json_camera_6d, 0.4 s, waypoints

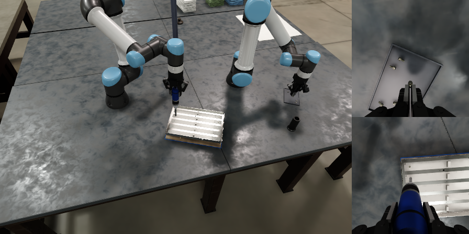R -1 -134 1263, 0 67 74, 96 20 -18, 38. L 757 -157 1513, 0 65 76, -99 8 -8, 2. Camera 1076, 0 -67 -74
{"right": {"position": [-0.001, -0.134, 1.263], "rotation": [0.271, -0.710, 0.650, 0.962, 0.202, -0.182], "gripper": 0.038}, "left": {"position": [0.757, -0.157, 1.513], "rotation": [0.111, 0.760, -0.641, -0.994, 0.082, -0.075], "gripper": 0.002}}

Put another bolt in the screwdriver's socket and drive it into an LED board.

{"right": {"position": [-0.001, -0.136, 1.263], "rotation": [0.274, -0.709, 0.650, 0.962, 0.203, -0.183], "gripper": 0.000}, "left": {"position": [0.757, -0.157, 1.513], "rotation": [0.111, 0.760, -0.641, -0.994, 0.081, -0.076], "gripper": 0.000}}
